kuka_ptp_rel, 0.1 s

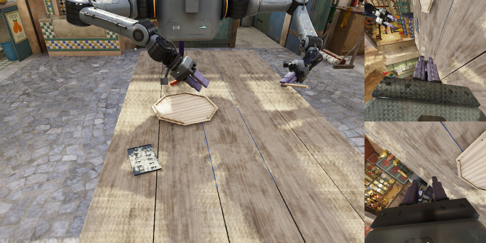R joints 95 44 -103 110 -32 13 23, 493 -8 216, 10 75 -65, -63 -46 -63, 36. L joints 76 103 -109 111 -8 45 127, 388 391 165, 47 -81 -35, 9 44 -89, 9. Torso joints 356. Base. Camera 1335 -177 595, -84 9 -54, 11 99 1

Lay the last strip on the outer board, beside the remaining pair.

R: PTP_REL {A1 0.02, A2 -0.47, A3 -0.63, A4 -0.68, A5 1.94, A6 1.23, A7 -3.65}
L: PTP_REL {A1 0.12, A2 -2.35, A3 -1.13, A4 0.85, A5 3.73, A6 -0.58, A7 0.47}
L: GRIP(0.0)
